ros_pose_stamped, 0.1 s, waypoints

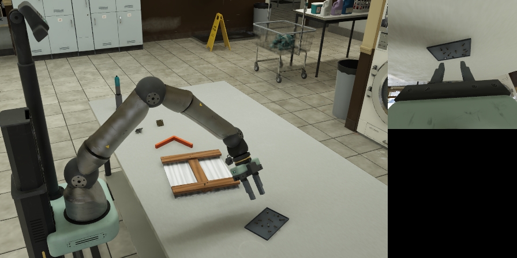R 612 -231 94, 17 -59 -79, 96 27 0, 39. Base. Camera -42 -1151 919, 36 82 -45, 92 -40 0
pose: {position: {x: 0.6125, y: -0.2307, z: 0.0944}, orientation: {x: 0.572, y: 0.754, z: -0.194, w: 0.258}}
gripper: {position: 0.0391}
base: {forward: 0.0000, left: 0.0000, turn_left: 0.000}

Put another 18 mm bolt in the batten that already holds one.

pose: {position: {x: 0.6277, y: -0.2576, z: 0.0809}, orientation: {x: 0.546, y: 0.749, z: -0.219, w: 0.305}}
base: {forward: -0.0001, left: -0.0001, turn_left: 0.000}
